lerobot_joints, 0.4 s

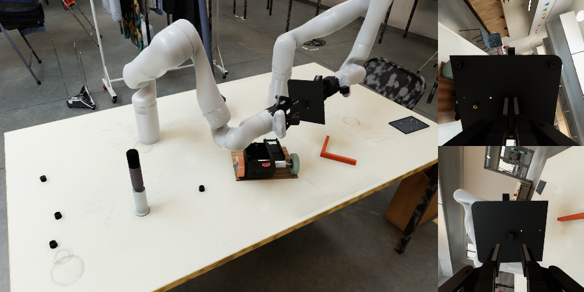R joints 2 59 -22 104 -82 71 84, 419 96 213, -25 97 -4, 27 2 -96, 30. L joints -46 55 -15 133 -69 75 108, 389 202 218, 26 -97 -2, -26 -9 96, 5. Camera 1190 -627 787, -71 39 -59, 48 88 1
{"right_j1.pos": 2.0, "right_j2.pos": 58.8, "right_j3.pos": -21.7, "right_j4.pos": 103.8, "right_j5.pos": -81.8, "right_j6.pos": 70.7, "right_j7.pos": 84.4, "right_grip.pos": 35, "left_j1.pos": -46.0, "left_j2.pos": 55.1, "left_j3.pos": -15.2, "left_j4.pos": 132.5, "left_j5.pos": -68.9, "left_j6.pos": 74.8, "left_j7.pos": 107.7, "left_grip.pos": 6}

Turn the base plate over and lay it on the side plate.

{"right_j1.pos": 2.2, "right_j2.pos": 58.8, "right_j3.pos": -21.8, "right_j4.pos": 103.7, "right_j5.pos": -82.0, "right_j6.pos": 70.5, "right_j7.pos": 84.4, "right_grip.pos": 35, "left_j1.pos": -45.4, "left_j2.pos": 56.5, "left_j3.pos": -15.6, "left_j4.pos": 132.5, "left_j5.pos": -69.6, "left_j6.pos": 74.9, "left_j7.pos": 107.8, "left_grip.pos": 0}
